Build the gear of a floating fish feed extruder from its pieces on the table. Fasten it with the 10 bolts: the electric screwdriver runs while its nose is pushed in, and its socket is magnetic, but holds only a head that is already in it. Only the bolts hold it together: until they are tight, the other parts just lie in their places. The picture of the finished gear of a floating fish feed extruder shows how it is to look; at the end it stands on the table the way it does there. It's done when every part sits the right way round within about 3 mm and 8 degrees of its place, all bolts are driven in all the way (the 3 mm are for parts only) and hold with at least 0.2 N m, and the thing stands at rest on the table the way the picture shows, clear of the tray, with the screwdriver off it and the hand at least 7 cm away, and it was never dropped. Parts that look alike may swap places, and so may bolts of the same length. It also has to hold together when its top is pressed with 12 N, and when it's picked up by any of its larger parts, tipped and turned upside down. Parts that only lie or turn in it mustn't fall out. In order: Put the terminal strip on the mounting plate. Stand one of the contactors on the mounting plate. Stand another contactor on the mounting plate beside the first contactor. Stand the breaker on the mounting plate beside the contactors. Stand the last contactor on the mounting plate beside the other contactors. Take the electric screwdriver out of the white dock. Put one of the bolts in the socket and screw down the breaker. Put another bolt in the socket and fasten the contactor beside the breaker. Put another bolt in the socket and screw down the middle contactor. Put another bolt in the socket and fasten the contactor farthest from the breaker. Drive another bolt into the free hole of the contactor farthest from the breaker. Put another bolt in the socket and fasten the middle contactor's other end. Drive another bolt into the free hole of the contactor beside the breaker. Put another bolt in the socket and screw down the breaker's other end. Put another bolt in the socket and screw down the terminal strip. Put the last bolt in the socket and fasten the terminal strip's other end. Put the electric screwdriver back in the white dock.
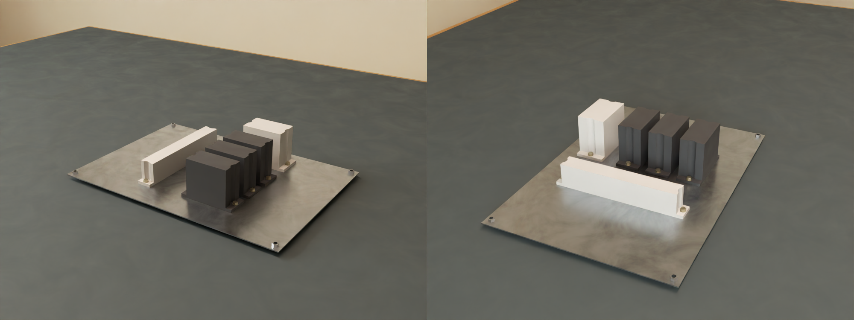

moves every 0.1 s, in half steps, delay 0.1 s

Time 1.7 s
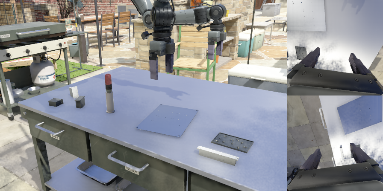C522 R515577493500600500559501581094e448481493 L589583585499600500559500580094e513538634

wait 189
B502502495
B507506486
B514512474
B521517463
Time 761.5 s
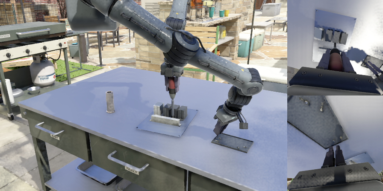C522 R575646504477590536415500447009e529547468 L530613548505599511590501456034e547502596

L493494488509500496500
L496496491
L499496496502500499500
hold
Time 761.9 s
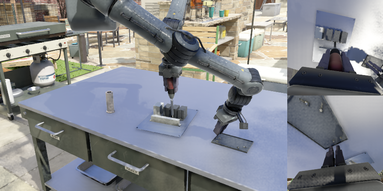C522 R575646504477590536415500447009e529547468 L529612545507599516590501456034e546502590

hold
hold
hold
hold
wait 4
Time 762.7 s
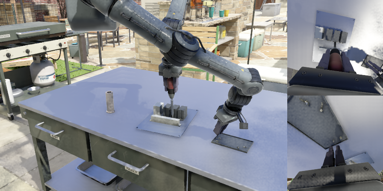C522 R575646504477590536415500447009e529547468 L529612545507598516590501456034e546502590

hold
hold
hold
hold
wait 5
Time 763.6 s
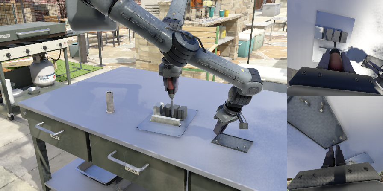C522 R575646504477590536415500447009e529547468 L529612545507598516590501456034e546502590

hold
hold
hold
hold
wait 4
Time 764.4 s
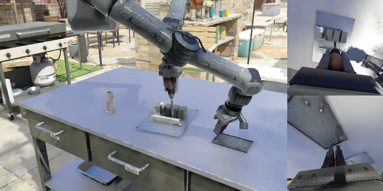C522 R575646504477590536415500447009e529547468 L529612545507598516590501456034e546502590

hold
hold
hold
hold
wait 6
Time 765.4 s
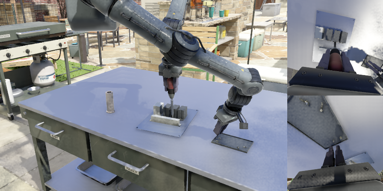C522 R575646504477590536415500447009e529547468 L529612545507598516590501456034e546502590

hold
hold
hold
hold
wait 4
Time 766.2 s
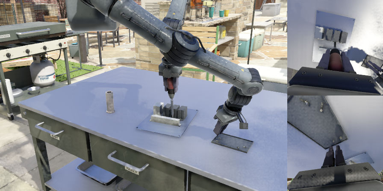C522 R575646504477590536415500447009e529547468 L529612545507598516590501456034e546502590

hold
hold
hold
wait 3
L500500500
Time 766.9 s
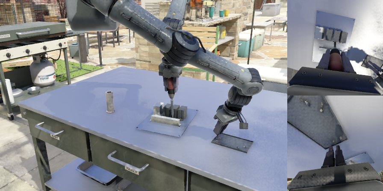C522 R575646504477590536415500447009e529547468 L529612545507598516590501456034e546502590

L502502501
L503502503
L503502505
L501502504
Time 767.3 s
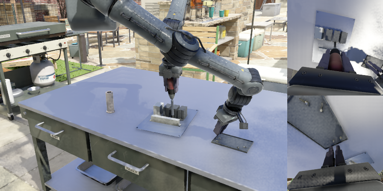C522 R575646504477590536415500447009e529547468 L530613546507598516590501456034e546502591

L499504502
L500504500
L501502498
L501500498
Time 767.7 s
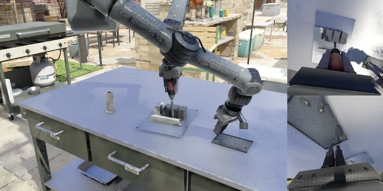C522 R575646504477590536415500447009e529547468 L530614546507598516590501456034e546503591

L499500496
hold
L499498498
L500498500
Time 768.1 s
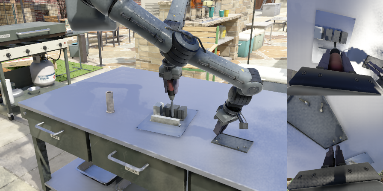C522 R575646504477590536415500447009e529547468 L529614545507598516590501456034e546504590

L503498503
hold
L503498503
L500498500
L499500498
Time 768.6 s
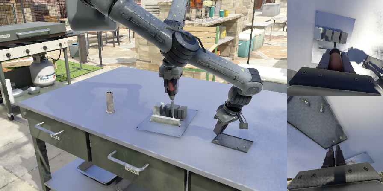C522 R575646504477590536415500447009e529547468 L530614546507598516590501456034e546503591

L497500495
hold
L501500502495500503500
L505498512491500504500e505492535
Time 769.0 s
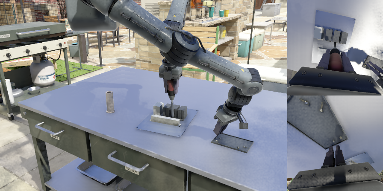C522 R575646504477590536415500447009e529547468 L530614545507598516590501456034e547504591

L508500517488500505500
L508500519490500506500
L503500511495500503500
hold
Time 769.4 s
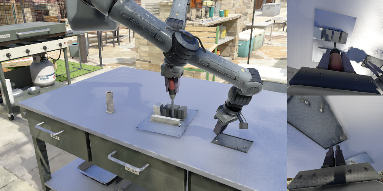C522 R576646504477590536415500447009e529547468 L531614549503600508590501456034e548502600

hold
hold
hold
hold
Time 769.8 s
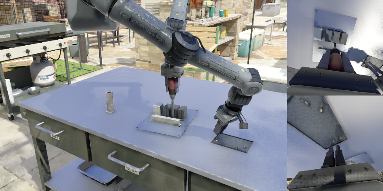C522 R575646504477590536415500447009e529547468 L531614549503600508590501456034e548502600

hold
hold
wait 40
R500506500 L499500502
R502514501 L501504504498500501500
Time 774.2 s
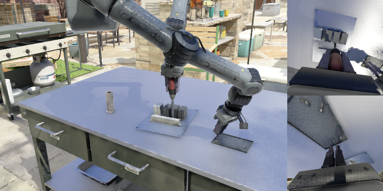C522 R575647504477590536415500447009e529547469 L531615549503600508590501456034e548503600

R501516502e512494534 L501506504
R501514502e511492536 L499506502
R500514500 L498506499
R500512500500500500503 L500506500
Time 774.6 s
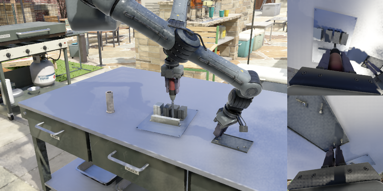C522 R576650504477590536415500447009e532545477 L531616549503600507590500456034e548503601

R500506500500500500503 L499506502
R502502499500500500503
R502500499500500500503
R500500500499500502503
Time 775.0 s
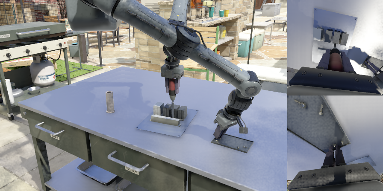C522 R576651504478590536415500447009e532545480 L531616549503600507590500456034e548504601

R500502500499500502503 L498504501
R500502500500498500503
R498500499500498500495
hold
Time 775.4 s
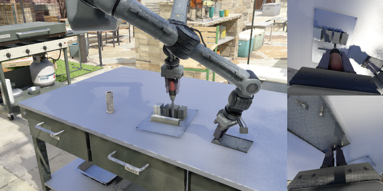C522 R576651504477590536415500447012e532545481 L531616549503600507590500456034e548504601

hold
hold
hold
L499506502
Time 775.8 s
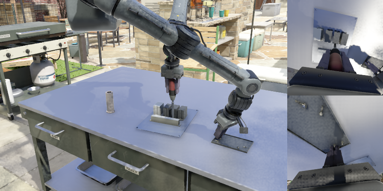C522 R576651504477590536415500447004e532545481 L531616549503600507590500456034e548504601

hold
hold
R492508506498500499500e492514475
R495508503491500496500
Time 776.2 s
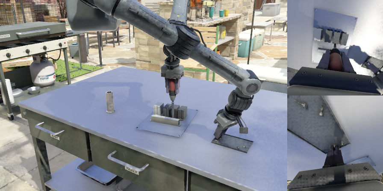C522 R576651505477591535415500447004e532546478 L531616549503600507590500456034e548504601

R506502487486500492500e469534430 L498506499
R509500480482502489500
R511500480483502487500 L498504499
R507502487485500488500
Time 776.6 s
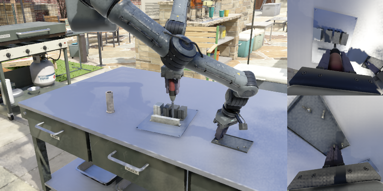C522 R577651501485596523415500447004e526552465 L531616549503600508590500456034e548504601

R504504493484500490500 L498504501
R502502492486500492500
R502500494489500493500 L498504499
hold
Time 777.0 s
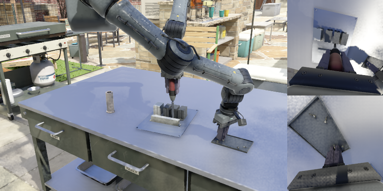C522 R578652500492599513415500447004e523553462 L531616549503600507590500456034e548504601

R498502499496500499500 L498506499
R499502502493500496500
R499502504491500494500
R498504501491500494500
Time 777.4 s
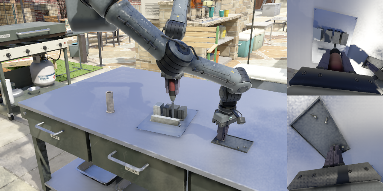C522 R578652500495600508415500447004e523554461 L531617549503600508590500456034e548504601

R499502502493500496495 L498506501
hold
hold
hold
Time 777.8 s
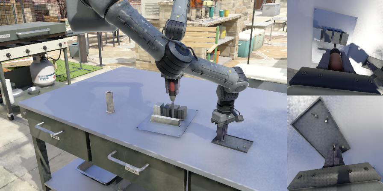C522 R578652500497600505415500447003e522554461 L531617549503600507590500456034e548504601

hold
hold
hold
L498504499
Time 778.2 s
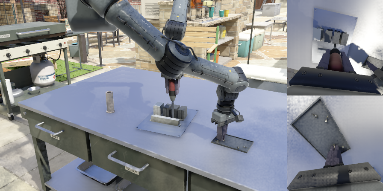C522 R578652500497600505415500447001e522554461 L531617549503600507590500456034e548504601

hold
L498506499
hold
hold
